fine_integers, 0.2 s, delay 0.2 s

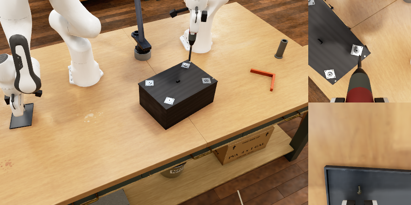R 177 -701 34, 0 0 -100, 99 -15 0, 10. L 339 106 341, -2 -3 -100, -86 51 0, 36. Camera 1279 -528 998, -64 30 -71, 43 91 0
17669,-70133,3377,23809,20485,-22,1023,33908,10614,34061,15478,-27022,221,3555

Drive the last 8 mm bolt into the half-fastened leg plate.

17778,-70012,4116,26569,16815,90,1023,33896,10630,34154,15485,-27018,225,29
